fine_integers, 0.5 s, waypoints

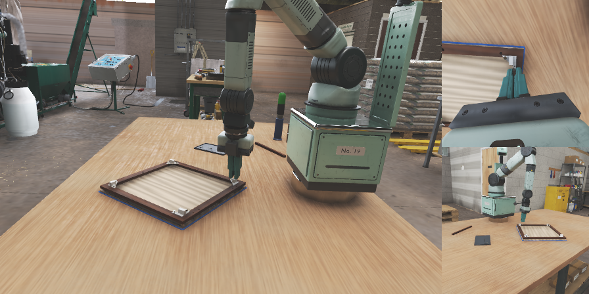R 288 39 60, -4 -10 -99, -93 37 0, 6. Camera 373 879 396, -4 -96 -29, -100 3 5
28841,3876,6007,17102,-25211,916,584

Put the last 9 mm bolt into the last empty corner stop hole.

28965,3995,4763,17110,-25231,910,2
